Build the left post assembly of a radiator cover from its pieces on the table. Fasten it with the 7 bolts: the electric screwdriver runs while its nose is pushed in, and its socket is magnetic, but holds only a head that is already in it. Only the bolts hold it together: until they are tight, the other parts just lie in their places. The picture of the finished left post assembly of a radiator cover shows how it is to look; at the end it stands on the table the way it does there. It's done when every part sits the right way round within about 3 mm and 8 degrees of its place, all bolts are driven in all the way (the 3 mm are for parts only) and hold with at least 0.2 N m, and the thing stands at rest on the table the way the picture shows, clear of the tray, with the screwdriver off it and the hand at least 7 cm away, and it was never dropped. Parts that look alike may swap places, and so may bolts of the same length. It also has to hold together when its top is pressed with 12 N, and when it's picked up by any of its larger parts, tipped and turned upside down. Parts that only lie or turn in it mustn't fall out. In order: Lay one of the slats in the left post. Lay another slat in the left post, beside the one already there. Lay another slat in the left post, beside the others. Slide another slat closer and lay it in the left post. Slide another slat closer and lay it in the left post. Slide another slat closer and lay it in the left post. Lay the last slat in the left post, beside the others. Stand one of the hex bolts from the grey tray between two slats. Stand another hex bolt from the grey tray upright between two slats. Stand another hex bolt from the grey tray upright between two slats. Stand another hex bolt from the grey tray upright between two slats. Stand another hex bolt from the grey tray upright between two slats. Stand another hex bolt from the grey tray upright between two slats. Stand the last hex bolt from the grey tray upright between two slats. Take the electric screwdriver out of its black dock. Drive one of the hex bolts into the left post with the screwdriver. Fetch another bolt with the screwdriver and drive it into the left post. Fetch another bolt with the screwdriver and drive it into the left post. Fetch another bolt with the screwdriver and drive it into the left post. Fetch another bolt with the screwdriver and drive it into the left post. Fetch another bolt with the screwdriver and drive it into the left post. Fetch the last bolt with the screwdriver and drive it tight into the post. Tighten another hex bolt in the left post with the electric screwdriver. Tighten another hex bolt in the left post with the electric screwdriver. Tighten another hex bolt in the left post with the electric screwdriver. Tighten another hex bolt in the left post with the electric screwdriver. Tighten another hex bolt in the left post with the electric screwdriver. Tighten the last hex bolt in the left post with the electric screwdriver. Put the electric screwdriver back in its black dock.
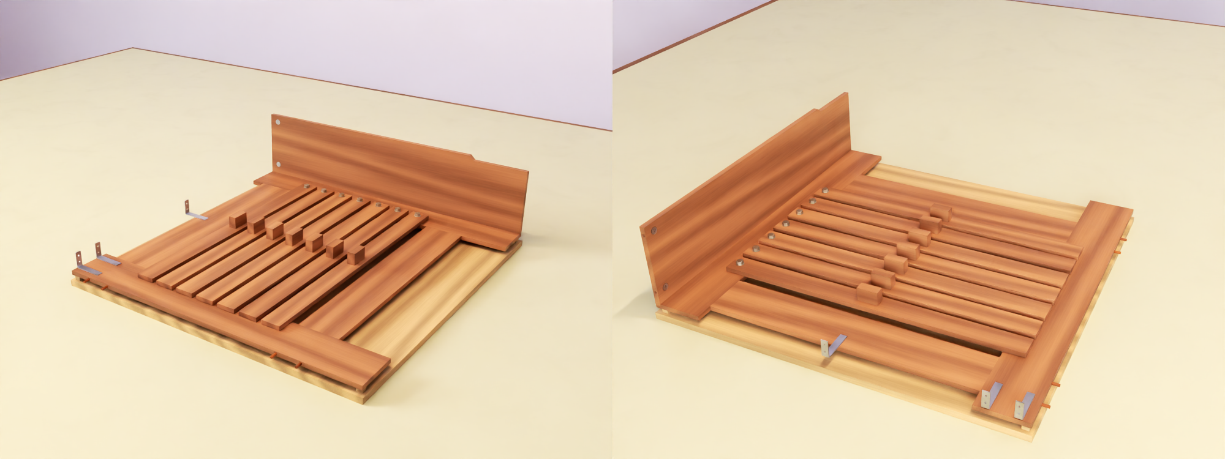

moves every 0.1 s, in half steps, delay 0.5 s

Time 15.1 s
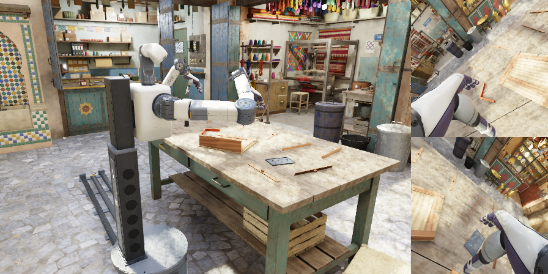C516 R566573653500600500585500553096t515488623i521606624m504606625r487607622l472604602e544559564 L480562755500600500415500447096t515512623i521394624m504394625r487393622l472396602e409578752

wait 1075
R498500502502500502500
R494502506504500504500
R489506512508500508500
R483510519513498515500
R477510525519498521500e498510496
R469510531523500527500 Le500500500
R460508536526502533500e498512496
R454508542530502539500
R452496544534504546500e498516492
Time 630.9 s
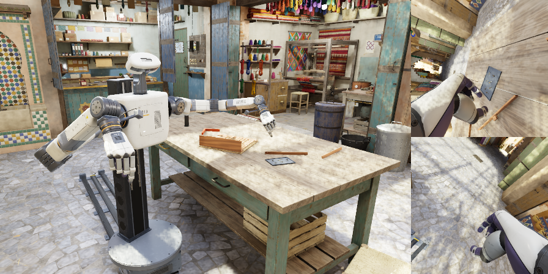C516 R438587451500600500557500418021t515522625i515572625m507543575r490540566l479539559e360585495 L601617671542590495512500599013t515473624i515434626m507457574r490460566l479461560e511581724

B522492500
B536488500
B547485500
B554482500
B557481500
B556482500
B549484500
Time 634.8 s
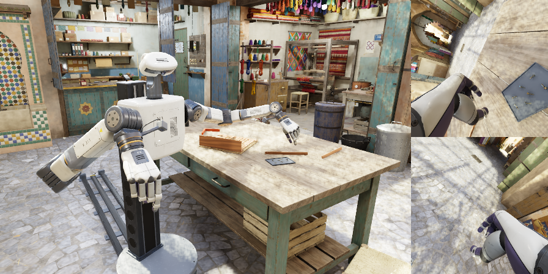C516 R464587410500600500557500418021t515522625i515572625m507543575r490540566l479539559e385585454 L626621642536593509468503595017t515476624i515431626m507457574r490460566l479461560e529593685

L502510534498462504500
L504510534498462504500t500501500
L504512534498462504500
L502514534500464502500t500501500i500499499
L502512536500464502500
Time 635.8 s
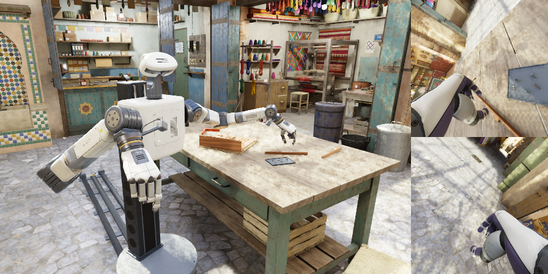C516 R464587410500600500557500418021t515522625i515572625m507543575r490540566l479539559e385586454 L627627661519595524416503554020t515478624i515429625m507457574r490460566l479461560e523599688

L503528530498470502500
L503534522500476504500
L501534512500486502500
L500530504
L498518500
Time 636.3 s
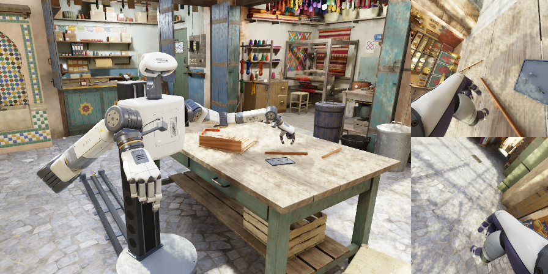C516 R464587410500600500557500418021t515522625i515572625m507543575r490540566l479539559e385585454 L627631670507596526403501522021t515478624i515428625m507457574r490460566l479461560e523598688

hold
hold
L500500500
hold
hold
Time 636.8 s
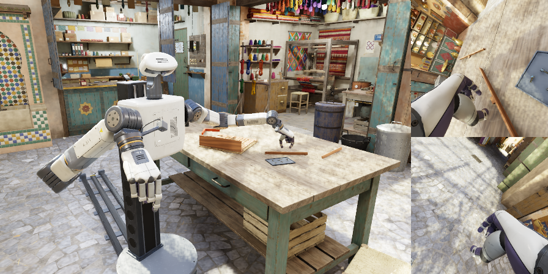C516 R464587410500600500557500418021t515522625i515572625m507543575r490540566l479539559e385585454 L627639674502597526400500508021t515478624i515428625m507457574r490460566l479461560e523599687

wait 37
L500504498
L500508496
L500516498
L502524500
L502524500
L500518500
L498510500
L500506500
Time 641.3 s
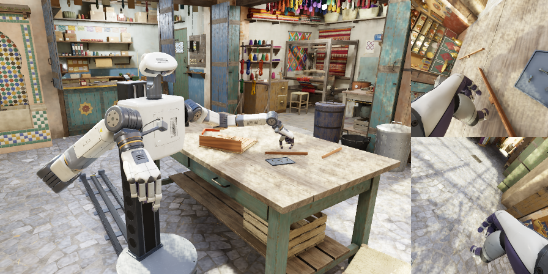C516 R464587410500600500557500418021t515522625i515572625m507543575r490540566l479539559e385585454 L627639674502597526400500508021t515478624i515428625m507457574r490460566l479461560e523600687

L500502498
L500502494
L499500484
L497500474
L498500468e506492498
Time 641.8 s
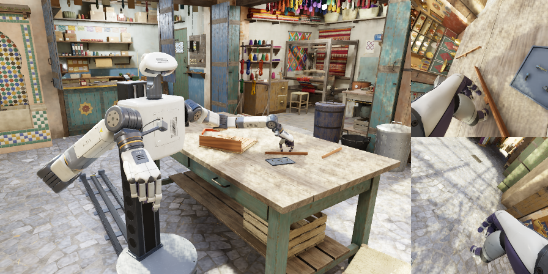C516 R464587410500600500557500418021t515522625i515572625m507543575r490540566l479539559e385585454 L627644674502596526400500508021t515478624i515428625m507457574r490460566l479461560e523601686

L498500468
L499500480
hold
hold
L500500500
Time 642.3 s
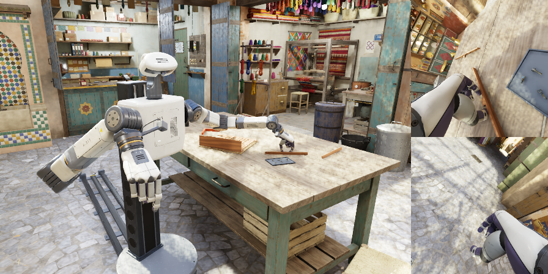C516 R464587410500600500557500418021t515522625i515572625m507543575r490540566l479539559e385585454 L627645671502596526400500508021t515478624i515428625m507457574r490460566l479461560e523601686

hold
hold
hold
hold
hold
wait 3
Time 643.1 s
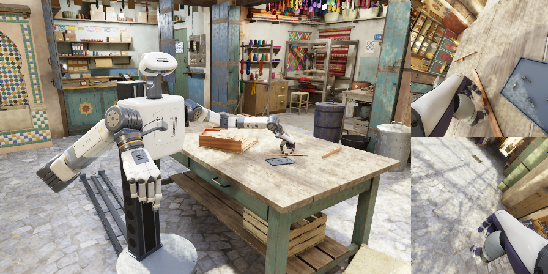C516 R464587410500600500557500418021t515522625i515572625m507543575r490540566l479539559e385585454 L627645666502597526400500508020t515478624i515428625m507457574r490460566l479461560e524600686

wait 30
L500500502502500498500
hold
L498504500
L498506500
L500506500
hold
hold
hold
hold
hold
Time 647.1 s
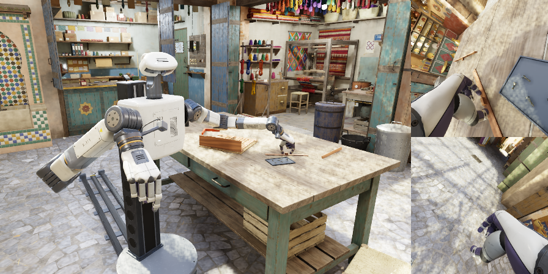C516 R464587410500600500557500418021t515522625i515572625m507543575r490540566l479539559e385585454 L627645667503596527400501508020t515478624i515428625m507457574r490460566l479461560e524601686

hold
L500498502
L500496502t501495500i500505500
L500496500
Lt500496500i500505500
Lt500496500i500505500
Li500505500
Lt500497500i500506500
Lt500496500i501506500
Li501506500
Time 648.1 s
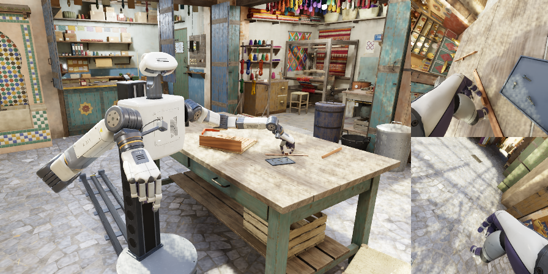C516 R464587410500600500557500418021t515522625i515572625m507543575r490540566l479539559e385585454 L627645667503596527400500508015t515475624i515432626m507457574r490460566l479461560e524601686

Lt500501500i500502500
Lt500496499i500506498r500500499
Lt500491497i501509496m500500497r500500497l500500497
Lt501488497i502511496l501500497
Lm500500497r500500497
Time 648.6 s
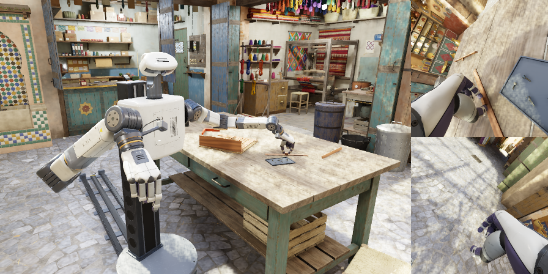C516 R464587410500600500557500418021t515522625i515572625m507543575r490540566l479539559e385585454 L627645667503596527400501508007t515470624i516439626m507457574r490460566l479461560e524601686

Lt502488497m500500497r500500497l501499498
Lm500500497l500500498
Lt501489497m500500497r500500497l500500498
Lm500500497r500500497l500500498
Lm500500497l500499498
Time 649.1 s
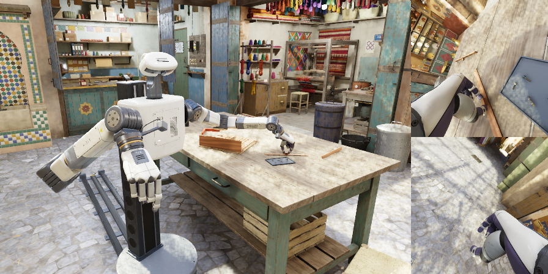C516 R464587410500600500557500418021t515522625i515572625m507543575r490540566l479539559e385585454 L627645667503596527400501508006t515470624i516441625m507456572r490460564l479461557e524601686

L500498500m500500497r500499497l500499498
L500494500m500500497l500499498
L500488500m500499498
L500482500m500499498r500499499l500499499
L500476500
